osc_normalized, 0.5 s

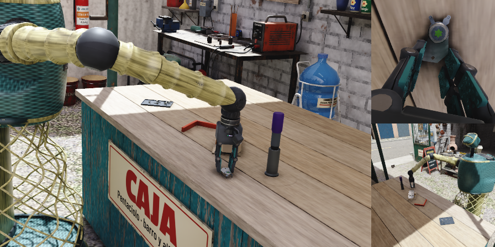R 822 -356 26, -2 6 -100, -100 -6 2, 31. Base. Camera 675 -1881 643, 0 95 -30, 100 1 6

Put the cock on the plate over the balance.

[0.028, 0.085, 0.299, -0.002, -0.001, -0.100, 0.68, 0.000, 0.000, 0.000]
